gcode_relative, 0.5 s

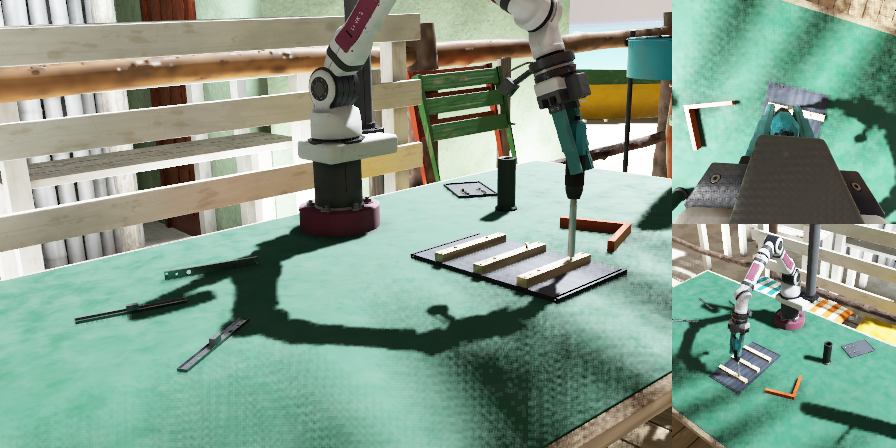R 518 89 179, 33 4 -94, 15 -99 1, 27. Camera 1165 -850 396, -78 56 -26, 60 80 -5

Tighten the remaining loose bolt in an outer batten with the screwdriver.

G91 G1 X0.1 Y-0.5 Z-0.4 A0.0 B0.0 C0.0 S0.0
